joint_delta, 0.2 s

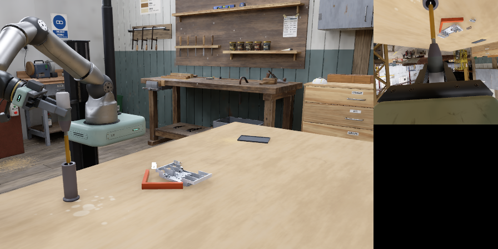R joints 87 49 35 79 38 80 -116, 435 -421 268, 65 63 -43, -70 72 0, 36. Torso joints 485. Base. Camera 1279 -928 430, -61 76 -22, 78 62 0

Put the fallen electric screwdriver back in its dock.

R500505499504499494493464
